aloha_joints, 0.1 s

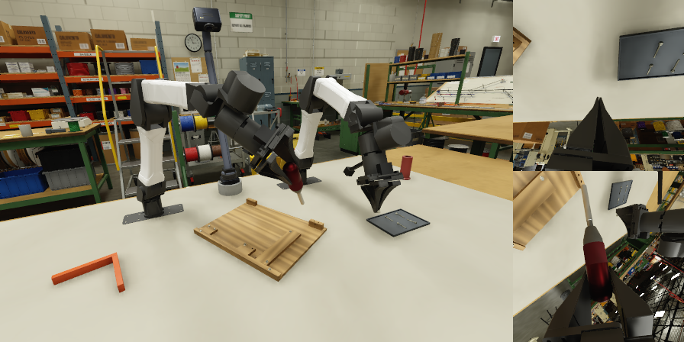R joints 30 20 75 34 70 35, 462 27 978, 46 66 -60, -26 74 62, 35. L joints 4 19 93 42 88 -15, 482 275 842, 44 -7 -90, 32 95 8, 1. Camera 891 -222 1161, -88 34 -33, 38 93 -5
[0.069, 0.323, 1.627, 0.736, 1.528, -0.263, 0.02, 0.526, 0.354, 1.311, 0.596, 1.225, 0.611, 0.47]

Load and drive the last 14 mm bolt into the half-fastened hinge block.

[0.154, 0.162, 1.852, 0.561, 1.512, -0.257, 0.00, 0.571, 0.362, 1.293, 0.589, 1.249, 0.641, 0.33]
